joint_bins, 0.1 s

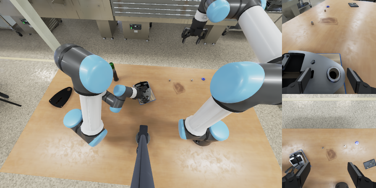R joints 1 7 80 87 90 1, 600 -277 365, 1 1 -100, 0 -100 -1, 85. L joints 30 26 148 212 65 152, 328 -4 51, 29 -65 -70, -91 -40 0, 82. Camera -95 5 846, 48 4 -88, 8 -100 0

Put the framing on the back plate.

129 127 134 133 128 129 135 128 117 128 117 128 128 246
